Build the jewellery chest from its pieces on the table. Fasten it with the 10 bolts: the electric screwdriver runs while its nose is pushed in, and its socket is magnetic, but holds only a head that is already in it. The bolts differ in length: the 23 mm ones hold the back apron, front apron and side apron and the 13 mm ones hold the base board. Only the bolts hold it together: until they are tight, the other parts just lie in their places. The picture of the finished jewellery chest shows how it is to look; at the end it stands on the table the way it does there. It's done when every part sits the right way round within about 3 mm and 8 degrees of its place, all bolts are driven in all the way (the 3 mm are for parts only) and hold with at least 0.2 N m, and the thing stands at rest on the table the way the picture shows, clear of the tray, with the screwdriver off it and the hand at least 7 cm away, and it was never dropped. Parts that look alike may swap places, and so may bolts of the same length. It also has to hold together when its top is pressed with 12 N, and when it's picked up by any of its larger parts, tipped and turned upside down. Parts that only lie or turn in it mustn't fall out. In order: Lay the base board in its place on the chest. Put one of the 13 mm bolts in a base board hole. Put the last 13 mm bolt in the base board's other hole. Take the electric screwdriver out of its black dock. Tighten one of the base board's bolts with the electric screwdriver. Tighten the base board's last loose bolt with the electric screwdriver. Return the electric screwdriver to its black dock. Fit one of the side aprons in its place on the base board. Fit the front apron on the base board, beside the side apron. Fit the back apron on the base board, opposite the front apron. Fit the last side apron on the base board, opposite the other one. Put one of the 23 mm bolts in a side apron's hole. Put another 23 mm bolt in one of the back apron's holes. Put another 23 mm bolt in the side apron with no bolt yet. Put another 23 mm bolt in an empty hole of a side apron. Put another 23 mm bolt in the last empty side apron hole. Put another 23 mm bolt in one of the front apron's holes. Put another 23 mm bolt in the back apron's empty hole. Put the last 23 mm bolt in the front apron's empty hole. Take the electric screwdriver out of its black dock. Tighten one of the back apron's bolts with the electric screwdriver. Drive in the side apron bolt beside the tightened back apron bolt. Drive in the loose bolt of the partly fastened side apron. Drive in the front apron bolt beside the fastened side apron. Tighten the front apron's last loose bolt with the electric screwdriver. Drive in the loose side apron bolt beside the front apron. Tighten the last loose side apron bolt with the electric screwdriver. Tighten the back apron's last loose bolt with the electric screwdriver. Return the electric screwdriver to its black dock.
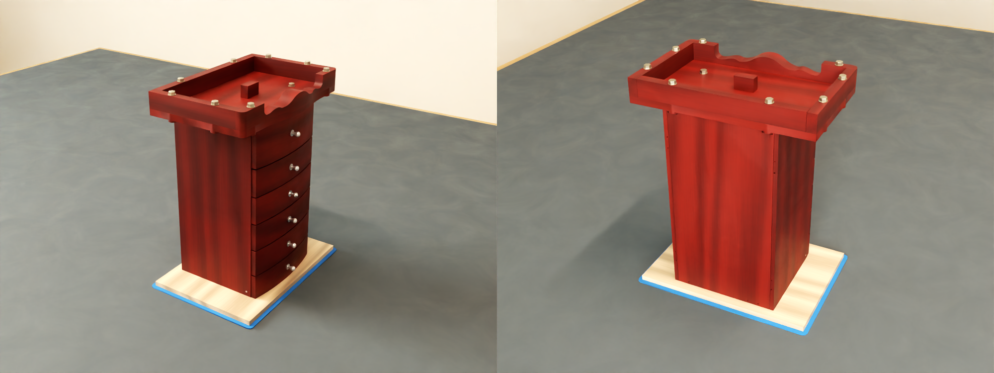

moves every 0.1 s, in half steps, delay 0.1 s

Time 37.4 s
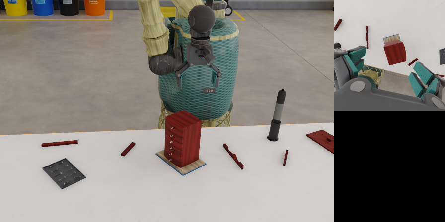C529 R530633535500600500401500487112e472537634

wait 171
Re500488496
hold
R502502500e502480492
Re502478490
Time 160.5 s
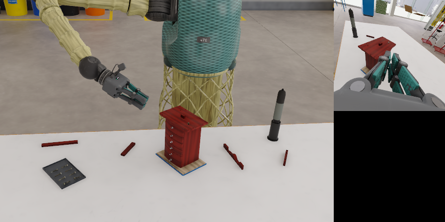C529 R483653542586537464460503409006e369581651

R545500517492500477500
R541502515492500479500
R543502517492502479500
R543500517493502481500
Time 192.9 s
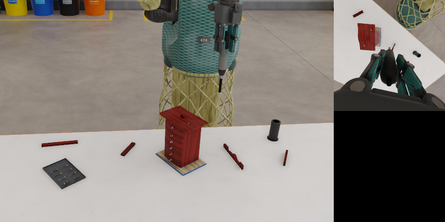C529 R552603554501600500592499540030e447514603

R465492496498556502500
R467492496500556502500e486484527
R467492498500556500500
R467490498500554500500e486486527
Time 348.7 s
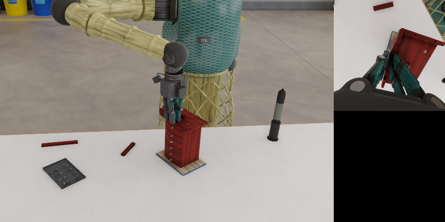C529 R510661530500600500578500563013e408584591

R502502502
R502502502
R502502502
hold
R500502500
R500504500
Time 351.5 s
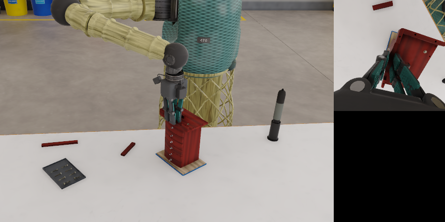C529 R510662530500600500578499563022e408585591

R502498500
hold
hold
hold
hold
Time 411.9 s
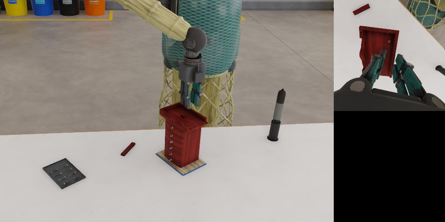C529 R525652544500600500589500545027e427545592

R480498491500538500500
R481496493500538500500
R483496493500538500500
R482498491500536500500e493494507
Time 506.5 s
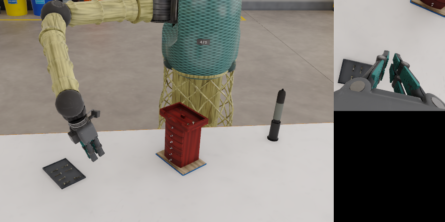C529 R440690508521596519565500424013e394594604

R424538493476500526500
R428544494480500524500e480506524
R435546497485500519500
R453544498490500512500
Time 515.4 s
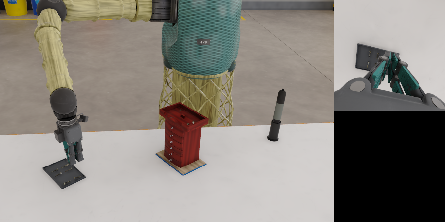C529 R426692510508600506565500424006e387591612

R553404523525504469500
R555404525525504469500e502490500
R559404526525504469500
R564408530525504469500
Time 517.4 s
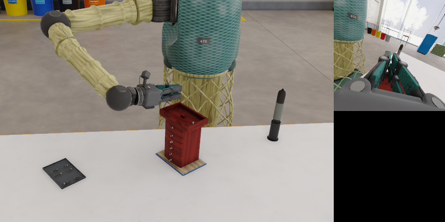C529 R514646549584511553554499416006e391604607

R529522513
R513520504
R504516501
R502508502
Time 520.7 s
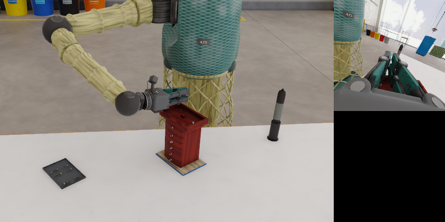C529 R520651552584509553553500415006e393609605

hold
R502502500
R502502500
hold
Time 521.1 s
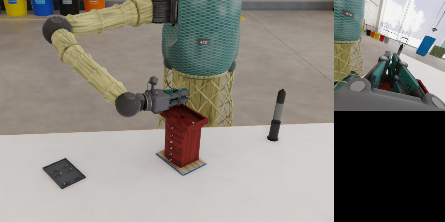C529 R520652552584509553553500415006e393609605

R500502500
R500502500
hold
R502504502
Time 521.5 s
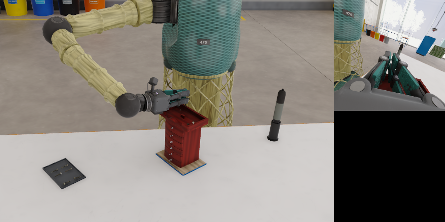C529 R520652552584509553553500415006e393610604

R502508502
R502510500
R500510500
R500510500
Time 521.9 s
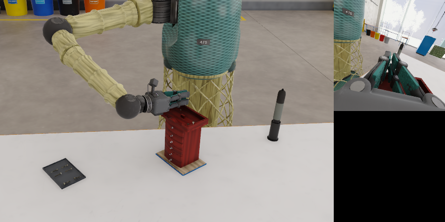C529 R520654552584509553553500415006e393610604

R500508502
R502506502
hold
hold
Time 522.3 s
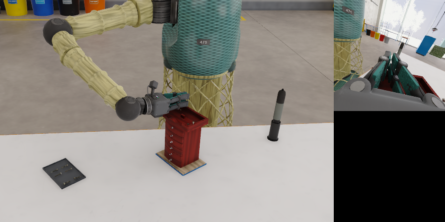C529 R520656552585509553553499415006e393611604

hold
hold
R500498500500500500514
R500498500500500500507
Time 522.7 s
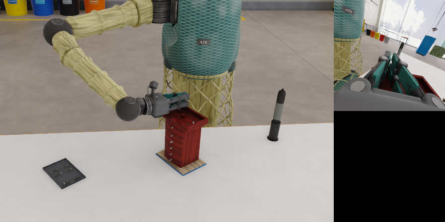C529 R520656552584509553553500415006e393611604

R502498500
R502498500
hold
hold
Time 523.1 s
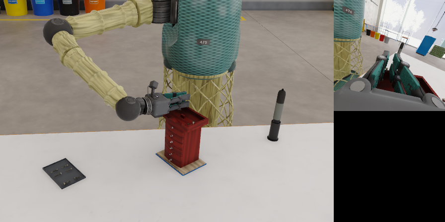C529 R520655552584509553553500415013e394611604

hold
hold
hold
hold
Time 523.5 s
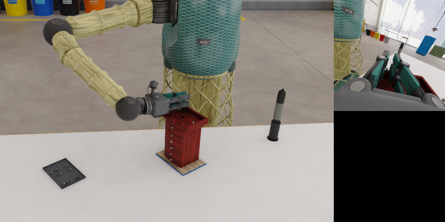C529 R520655552584509553553500415013e393611604

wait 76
R500498500
R493490497
R485478493
R469474487498500502500
R452478482495500507500
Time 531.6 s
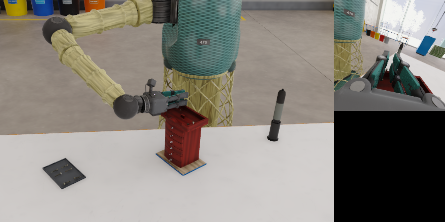C529 R517652550584509553553500415013e393610605

R430490480490498514500
R413500476486496523500
R407506475482496527500
R404508474481496530500e482466525
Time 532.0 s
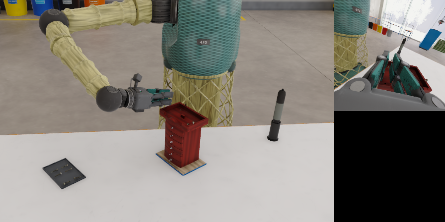C529 R501651546582524553554499416013e389603609

R405508476479494532500
R405510476479494532500
R403508476479494532500
R403512476479494532500
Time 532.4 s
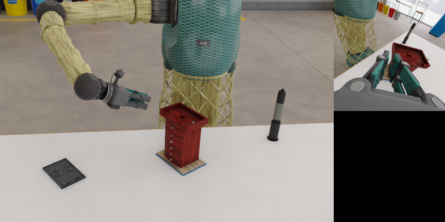C529 R480653540572548549557499418013e385596615

R405514476477496532500
R404518474477496532500e487480520
R405522476477494532500
R407528475477494532500
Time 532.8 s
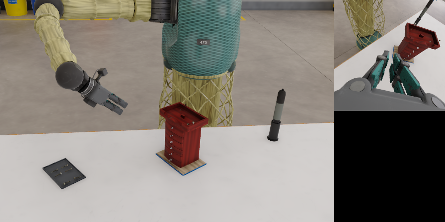C529 R459656535557571541559499419013e382590620

R411538477479496530500
R413542476477496530500e491498518
R419552479477494532500
R426560480475494533500
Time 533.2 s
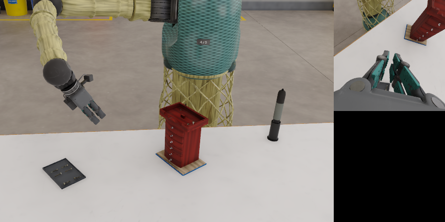C529 R439665530539587530562499421013e380588623

R436570482475496531500
R445582487475496531500
R451588488475496531500e492518512
R458590489474496529500
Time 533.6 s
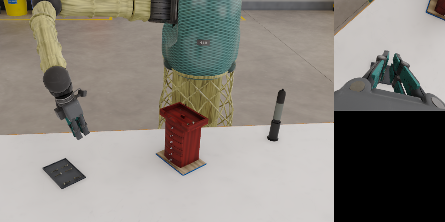C529 R425681526518597515564500424013e379589626

R464590490478496524500
R470580491483496519500
R479568494490498514500e501522492
R487554496493498507500
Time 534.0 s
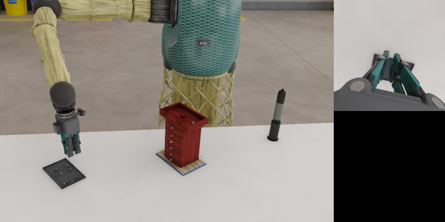C529 R417699524502600502566500425013e378593627

R492542499
R498532500
R500514500
hold
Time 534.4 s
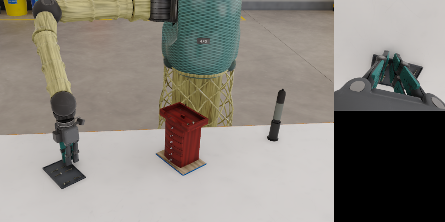C529 R416707524500600500567500426013e378596625

R502500500
R502500500
hold
hold
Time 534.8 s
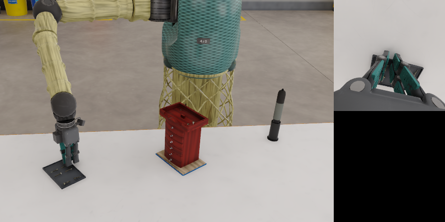C529 R416707524500600500567500426013e379596625

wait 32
R502500500
R502502500
hold
R500504500
R502504500
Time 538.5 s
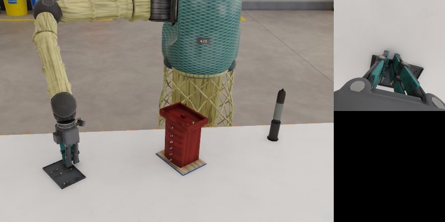C529 R416708524500600500567500426013e379596625

R502504502
R502504502
hold
R502502500
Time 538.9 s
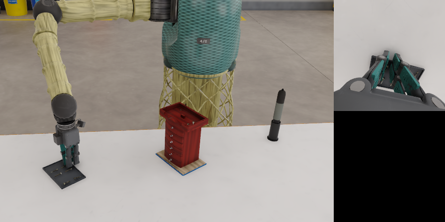C529 R416709524500600500567500426013e379597624

R502504500
R500504500
R500498500
hold
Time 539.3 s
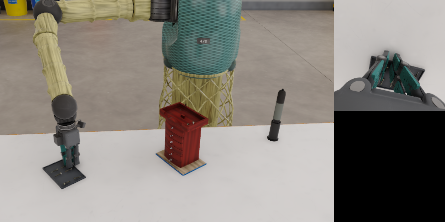C529 R416709524500600500567500426013e379597624

hold
hold
hold
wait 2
R502500502500502500487
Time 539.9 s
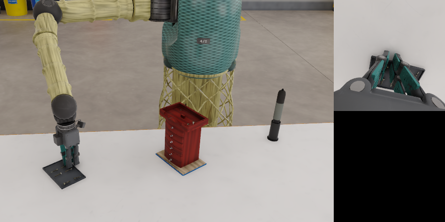C529 R416709523500600500567500426013e379597624

hold
R500500500
R500500500
hold
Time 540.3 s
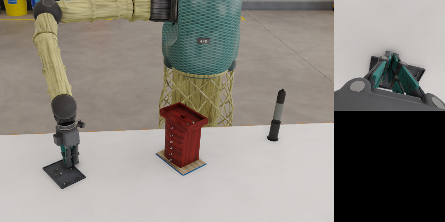C529 R416709524500600500566500425006e379597624

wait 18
R502492500
R504478499
R511458502502500498500
R521444506505500493500
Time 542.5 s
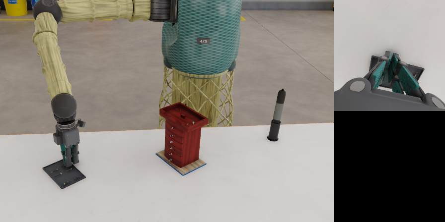C529 R416708523500600500566500425006e379596625

R534434508512500486500
R543432513519500479500e500492502
R549436514522502472500
R556442517523502470500
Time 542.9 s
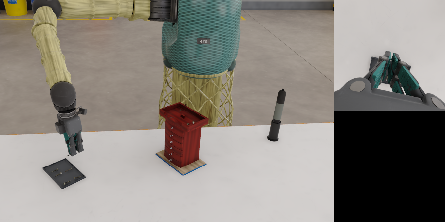C529 R422694525510599507566499425006e378592626

R562444518523502470500
R568450519521502470500
R570454520521502468500
R571458522523502468500e506514487
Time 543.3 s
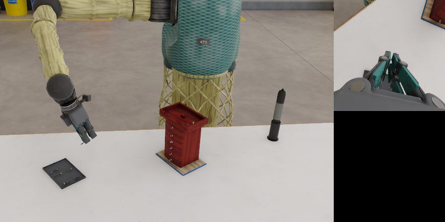C529 R435683529531593521564496423006e379592625

R573460522523502468500
R572460520523502468500
R572460520521502468500
R573460522521502468500
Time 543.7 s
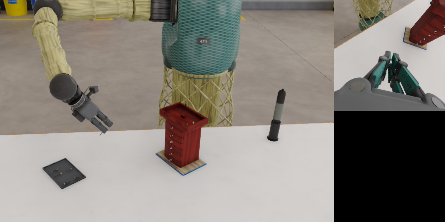C529 R450674534551579535562494422006e381594622

R573462522523502468500
R572464520523502468500e508526486
R572464520521502466500
R573462522521502466500
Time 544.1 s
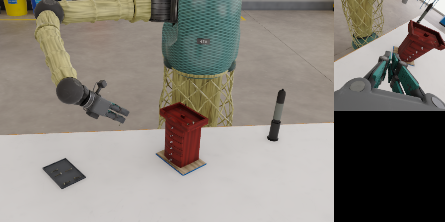C529 R465665538567559545560493420006e382597619

R573460522521502468500
R576462519521502468500
R576466519521502468500
R574466520521502468500
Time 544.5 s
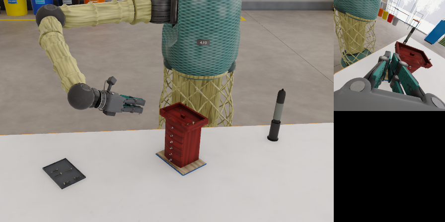C529 R481657543579535551557491418006e384601616

R570470520518502473500
R568474521513502480500e509526490
R558482517508502486500
R540494511
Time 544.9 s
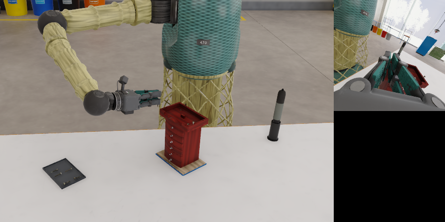C529 R495651547584513553555491417006e386606613

R523508506
R511510502
R504508501
R502504500
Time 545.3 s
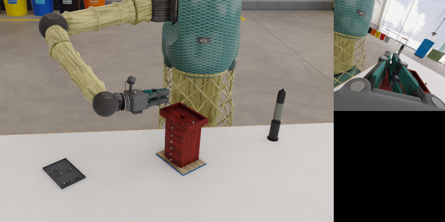C529 R501651548584510553554490416006e387608612

hold
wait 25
R500500502
R500502502
R502504502
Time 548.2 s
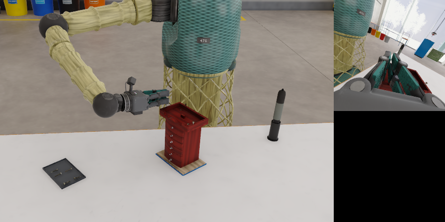C529 R501652548584510553554490416006e387608612

R502506502
hold
R502502500
R502502500
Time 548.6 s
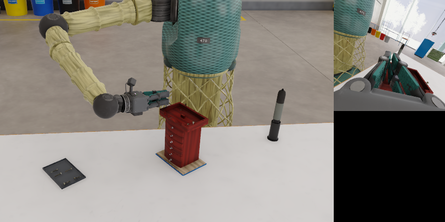C529 R501653549584510553554490416006e387609612

hold
R502502502
R500502502
R500504502
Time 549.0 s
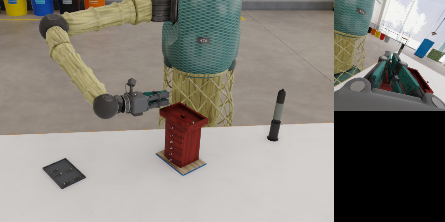C529 R501653549584510553554490416006e387609611

R500508500
R502510500
R502510500
R502508502
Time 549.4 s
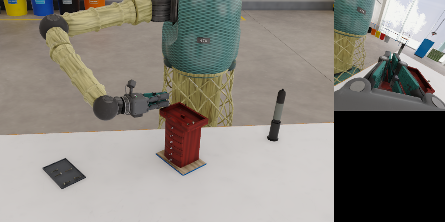C529 R501655549584510553554490416006e388609611

R502508502
R502508500
hold
hold
